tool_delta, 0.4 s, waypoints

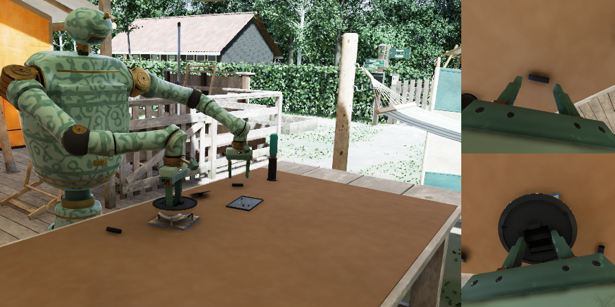R -177 445 1370, 1 100 3, -34 3 -94, 52. L 49 469 1815, 0 100 0, -100 0 -9, 64. Base. Camera 522, 1 20 98, 100 -3 0

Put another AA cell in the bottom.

R499501484500500500501 L499501509500500500495 B500500500
